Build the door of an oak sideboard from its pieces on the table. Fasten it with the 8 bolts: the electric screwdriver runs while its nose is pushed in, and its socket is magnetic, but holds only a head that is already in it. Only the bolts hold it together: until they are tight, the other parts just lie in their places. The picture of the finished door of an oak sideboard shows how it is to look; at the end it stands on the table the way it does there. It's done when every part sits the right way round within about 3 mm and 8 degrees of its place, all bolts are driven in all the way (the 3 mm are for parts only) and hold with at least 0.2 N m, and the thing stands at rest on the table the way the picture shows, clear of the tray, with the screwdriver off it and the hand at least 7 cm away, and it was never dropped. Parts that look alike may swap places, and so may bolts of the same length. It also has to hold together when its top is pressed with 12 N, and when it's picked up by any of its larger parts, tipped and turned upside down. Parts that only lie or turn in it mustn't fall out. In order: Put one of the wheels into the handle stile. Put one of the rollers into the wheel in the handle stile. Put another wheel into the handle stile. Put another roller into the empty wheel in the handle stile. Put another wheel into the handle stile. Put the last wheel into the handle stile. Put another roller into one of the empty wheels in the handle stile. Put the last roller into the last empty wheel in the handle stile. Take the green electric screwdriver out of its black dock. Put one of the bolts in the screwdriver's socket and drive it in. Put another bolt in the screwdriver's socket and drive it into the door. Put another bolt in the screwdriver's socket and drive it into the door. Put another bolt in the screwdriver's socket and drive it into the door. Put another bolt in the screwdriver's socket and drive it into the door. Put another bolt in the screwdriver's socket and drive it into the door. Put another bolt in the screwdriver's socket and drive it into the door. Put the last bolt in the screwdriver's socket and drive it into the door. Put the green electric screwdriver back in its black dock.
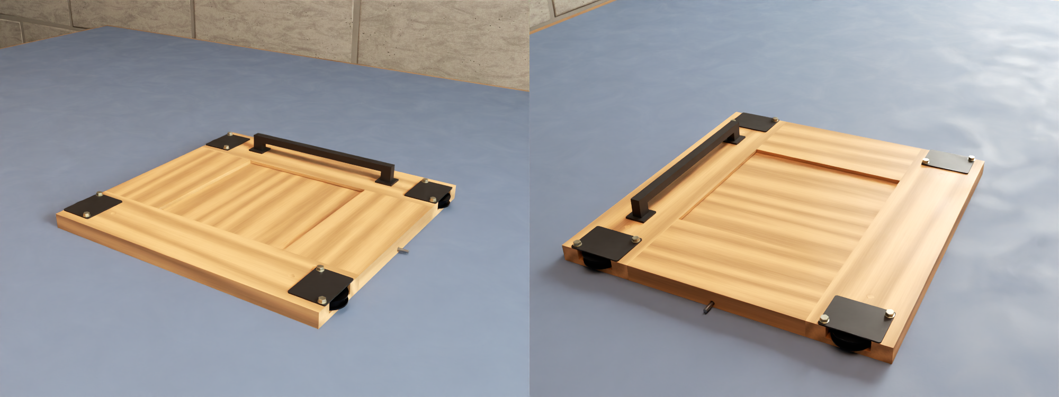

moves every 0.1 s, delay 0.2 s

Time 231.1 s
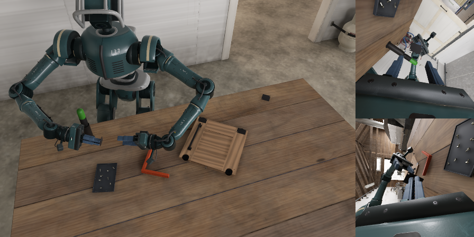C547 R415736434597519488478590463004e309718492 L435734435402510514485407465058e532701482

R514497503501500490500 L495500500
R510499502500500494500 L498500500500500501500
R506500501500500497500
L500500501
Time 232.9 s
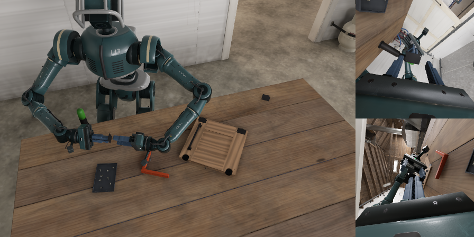C547 R423734436599500487496593465004e317731495 L431734435401502514493406466058e529706480

L489501503
L487501502
L488501502
L491501501
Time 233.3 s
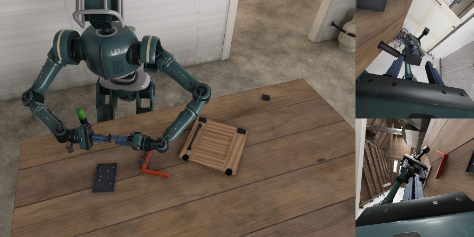C547 R423734436599500487496593465004e317731495 L428734436401502515493406466058e528706480

L494501501
hold
L499500500
L500500500500500500476
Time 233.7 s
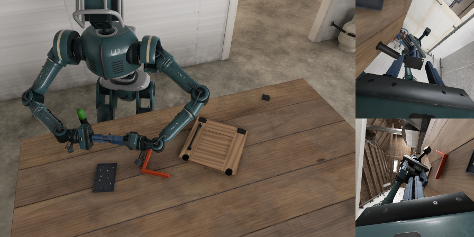C547 R423734436599500487496593465004e317731495 L424735436401502515493406466058e527707478

hold
L500500500
hold
hold
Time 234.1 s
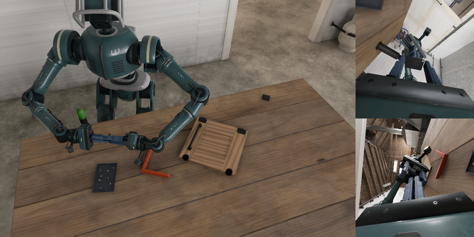C547 R423734436599500487496593465004e317731495 L424735436401502515493406466046e527707478

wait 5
R500500500500500500514
hold
hold
hold
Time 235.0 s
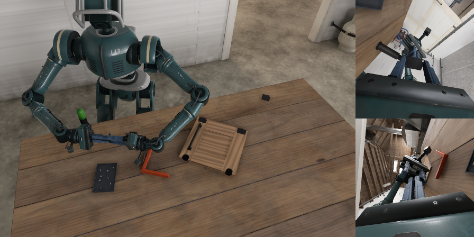C547 R423734436599500487496593465010e317731495 L424735436401502515493406466046e527707478

hold
R497500501
R492499501
R485499502
R480500504
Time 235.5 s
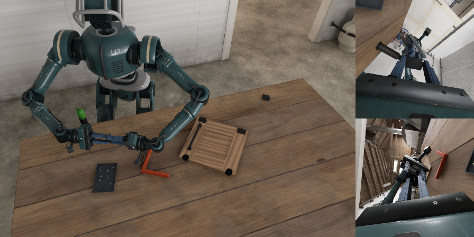C547 R422734436599500487496593465018e316731496 L424735436401502515493406466046e527707478

R481500504
R487500502
R494500501
hold
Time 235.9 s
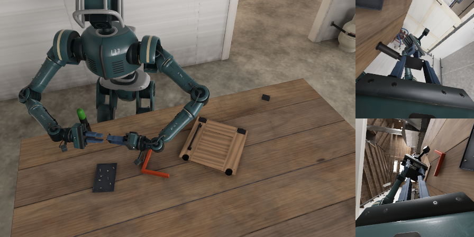C547 R415734437599500487496593465018e312730499 L424735436401502515493406466046e527707478

hold
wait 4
L503499500499500499500
L507497500498500497500
L513495500497500493500
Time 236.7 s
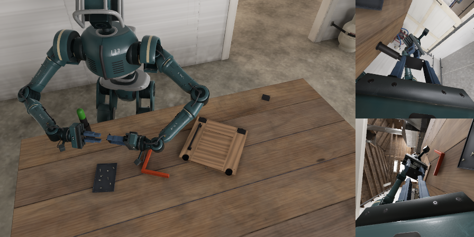C547 R414734437599500487496593465018e311730500 L424735436401502515493406466046e527707478

L519494501495501490500
L527494501493502487500
L532496501492502485500
L534500502492502484500
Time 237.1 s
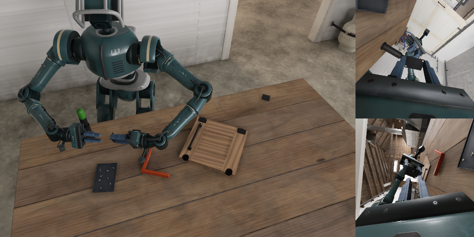C547 R414734437599500487496593465018e311730500 L429733437402512514484406470046e531702481

L535503502492502484500
L535505503492503484500e512482515
Re498498498 L536507502492503484500
R499500500 L536508501492503484500
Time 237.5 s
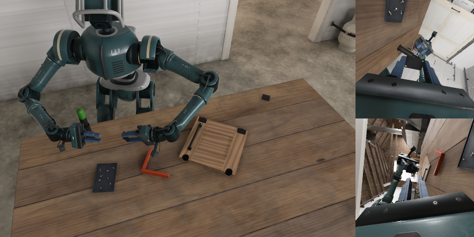C547 R414734438599500487496593465018e311730500 L444733437408536514461409483046e537693488

L537508501493504483500
L536509501493504483500
L536511501493505484500
L536511502494505484500
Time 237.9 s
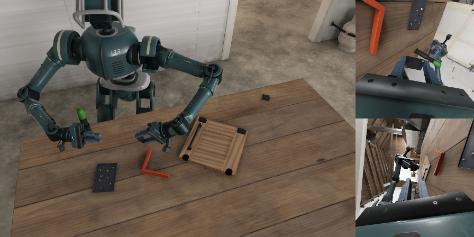C547 R414734438599500487496593465018e310729500 L460737438421560512439421495046e541688494

L536511502494505483500
L534510502494505484500
L533511503494506484500
L534513503494506483500
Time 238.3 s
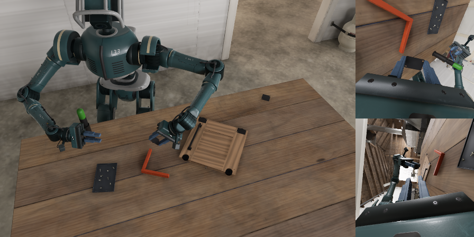C547 R414734438599500487496593465018e310729500 L477742439439579510422438508046e543686499

L534514503495506483500
L534515503495506483500
L534516503495506483500
L532518502496506483500
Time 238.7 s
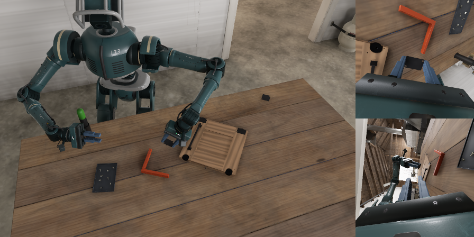C547 R414734438599500487496593465018e310729500 L492748440461592507410461520046e545686502

L528520500497506483500
L524520499497506485500
L520519500498506487500
L515514500498504490500
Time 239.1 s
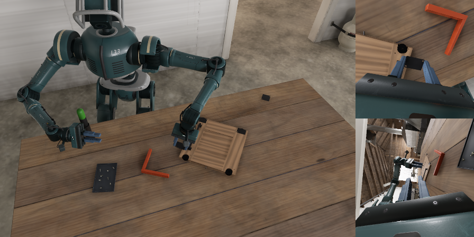C547 R414734438599500487496593465018e310729500 L507755440487599503406486530046e546686504

L509510500499502493500
L504506500500501496500
hold
hold
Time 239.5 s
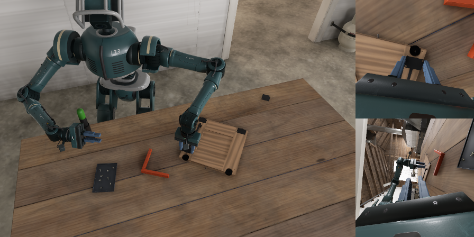C547 R414734438599500487496593465018e310729500 L514762440503600501407502536046e545687503

hold
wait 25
L499501498
L499503496
L498506495
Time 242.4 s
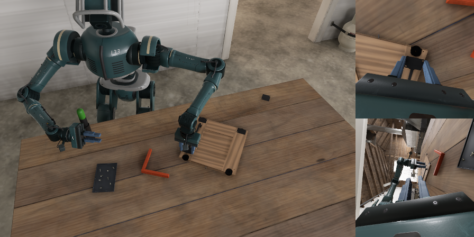C547 R414734438599500487496593465018e310729500 L514762440504600501407503537046e545687503

L497507494e497497492
L497506494
L498505495
L500505498
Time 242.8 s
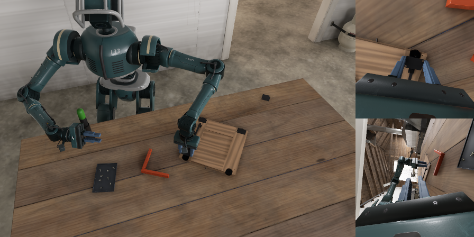C547 R414734437599500487496593465018e310729500 L513765437504600501407503537046e544687500

L500503499
L500503500
L500503500
L500502500
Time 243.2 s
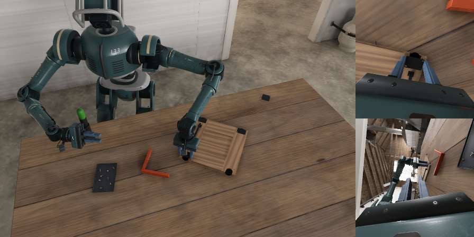C547 R414734438599500487496593465018e311729500 L513767437504600501407503537046e543687498

L500503500
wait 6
L501503501
L502503502
L502503502500500500500
hold
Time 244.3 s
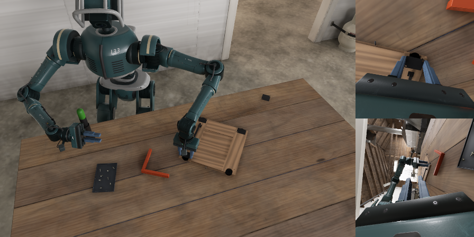C547 R414734438599500487496593465018e311729500 L513767437504600501407503537046e543687498

hold
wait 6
L501501501
L500502500
L500502499
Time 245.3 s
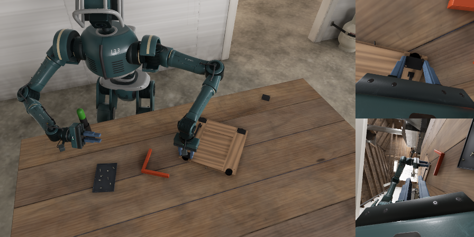C547 R414734438599500487496593465018e311729500 L513768437503600501407503537046e543687499

hold
L500501500
L500502500
L500502500
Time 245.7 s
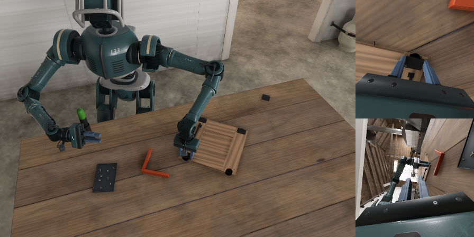C547 R414734438599500487496593465018e311729500 L513768437504600501407503536046e543687498

L500503500
L500503500
hold
L500504500
